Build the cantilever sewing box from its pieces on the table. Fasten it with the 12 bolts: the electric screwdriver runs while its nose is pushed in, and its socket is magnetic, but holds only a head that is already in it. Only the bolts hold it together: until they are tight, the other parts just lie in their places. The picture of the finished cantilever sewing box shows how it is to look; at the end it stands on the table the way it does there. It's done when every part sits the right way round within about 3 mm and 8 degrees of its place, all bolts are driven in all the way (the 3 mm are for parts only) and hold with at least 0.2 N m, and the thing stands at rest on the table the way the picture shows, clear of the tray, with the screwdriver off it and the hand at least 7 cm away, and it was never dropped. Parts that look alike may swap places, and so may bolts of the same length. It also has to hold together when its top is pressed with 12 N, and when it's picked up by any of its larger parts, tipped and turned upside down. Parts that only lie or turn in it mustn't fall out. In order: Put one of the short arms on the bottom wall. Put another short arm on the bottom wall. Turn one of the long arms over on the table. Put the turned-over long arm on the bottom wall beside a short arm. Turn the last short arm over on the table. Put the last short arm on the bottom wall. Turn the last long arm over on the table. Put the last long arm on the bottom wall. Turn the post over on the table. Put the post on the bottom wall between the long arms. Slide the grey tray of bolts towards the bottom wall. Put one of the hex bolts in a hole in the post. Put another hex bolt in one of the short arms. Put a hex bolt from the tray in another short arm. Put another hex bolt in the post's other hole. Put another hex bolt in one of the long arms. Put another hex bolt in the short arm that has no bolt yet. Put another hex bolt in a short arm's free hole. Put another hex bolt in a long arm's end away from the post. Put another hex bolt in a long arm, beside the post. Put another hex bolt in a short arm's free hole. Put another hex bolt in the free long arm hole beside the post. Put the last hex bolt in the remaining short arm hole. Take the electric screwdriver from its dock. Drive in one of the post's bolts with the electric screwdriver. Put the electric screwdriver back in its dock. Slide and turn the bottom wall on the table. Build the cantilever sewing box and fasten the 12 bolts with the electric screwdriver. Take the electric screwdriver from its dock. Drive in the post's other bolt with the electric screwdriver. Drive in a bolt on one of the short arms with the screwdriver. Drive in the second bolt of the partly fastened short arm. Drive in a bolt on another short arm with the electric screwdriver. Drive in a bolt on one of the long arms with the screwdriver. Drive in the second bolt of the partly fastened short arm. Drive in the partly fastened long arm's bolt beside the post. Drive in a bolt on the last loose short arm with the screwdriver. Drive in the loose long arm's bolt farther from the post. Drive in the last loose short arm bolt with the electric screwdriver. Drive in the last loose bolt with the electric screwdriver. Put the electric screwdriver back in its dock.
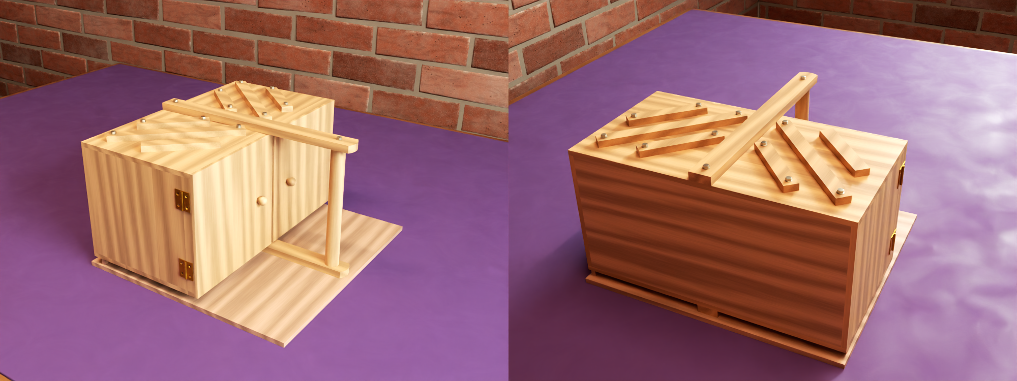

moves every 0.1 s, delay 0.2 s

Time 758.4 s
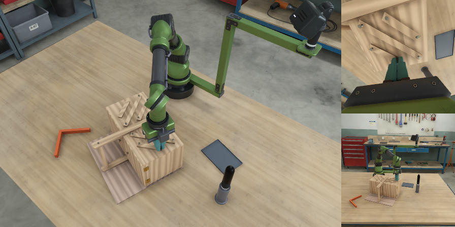C549 R487701385500600500588500548006e490630462

hold
hold
hold
hold
hold
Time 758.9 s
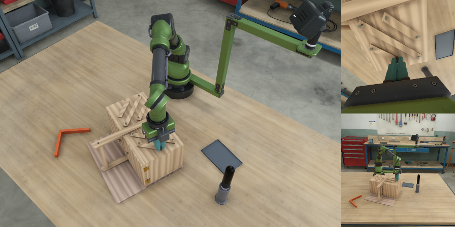C549 R487701385500600499588500548006e490630462

hold
hold
R501501501501500500508
R501500501
hold
